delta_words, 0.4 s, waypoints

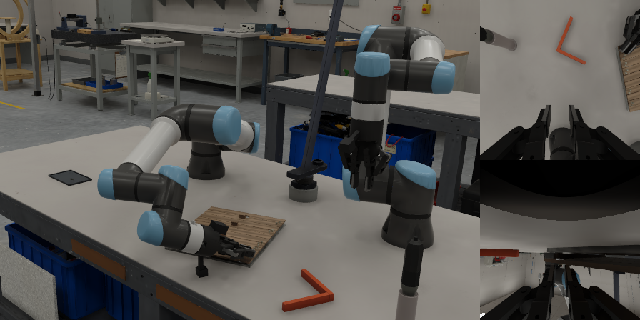R 31 655 1339, 82 40 42, -46 3 88, 14. L 304 427 1272, 0 100 -2, -75 1 66, 28. Camera 698, 1 29 96, 100 -3 0

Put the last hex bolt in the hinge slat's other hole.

R up 7 tipaway 0 close 1 L right 0
